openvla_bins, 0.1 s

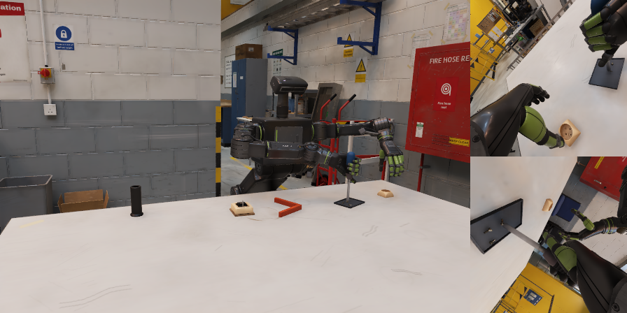R 503 77 1391, 53 42 -74, 81 3 59, 0, tips 66 96 79, 21 37 83, 6 30 72, -11 29 68, -27 40 74. L 671 66 1524, 0 98 19, -9 -19 98, 85, tips 15 3 125, 21 -97 125, 4 -97 125, -12 -98 122, -28 -97 106. Base. Camera 468, 1 -98 -19

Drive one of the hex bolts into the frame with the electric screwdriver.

128 129 128 128 128 128 0 128 128 128 128 128 128 128 128 128 128 128 128 128 128 128 128 128 128 128 128 128 227 128 128 128 128 128 128 128 128 128 128 128 128 128 128 128 128 128 128
